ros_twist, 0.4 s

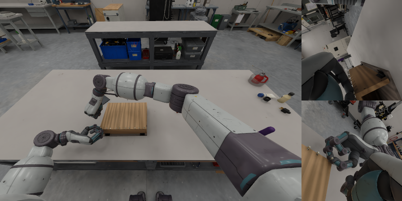R 542 379 130, 14 37 -92, -92 39 2, 0, tips 47 80 126, 30 52 79, 8 50 81. L 459 323 98, 80 -55 -24, 57 82 3, 0, tips 25 -50 133, 28 -67 135, 9 -55 85. Base. Head 0 50. Camera 174 0 713, 64 0 -77, 0 -100 0

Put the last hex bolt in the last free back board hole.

right_twist: {linear: {x: 0.000, y: 0.000, z: 0.000}, angular: {x: 0.00, y: 0.00, z: 0.00}}
right_gripper: {position: 0.000}
right_thumb: {thumb_x: 0.000, thumb_y: 0.000, thumb_z: 0.000}
right_index: {index_x: 0.000, index_y: 0.000, index_z: 0.000}
right_middle: {middle_x: 0.000, middle_y: 0.000, middle_z: 0.000}
left_twist: {linear: {x: -0.002, y: 0.000, z: 0.003}, angular: {x: 0.00, y: 0.00, z: 0.00}}
left_gripper: {position: 0.000}
left_thumb: {thumb_x: 0.000, thumb_y: 0.000, thumb_z: 0.000}
left_index: {index_x: 0.000, index_y: 0.000, index_z: 0.000}
left_middle: {middle_x: 0.000, middle_y: 0.000, middle_z: 0.000}
cmd_vel: {linear: {x: 0.000, y: 0.000}, angular: {z: 0.000}}
head: {pan: 0.00, tilt: 0.00}
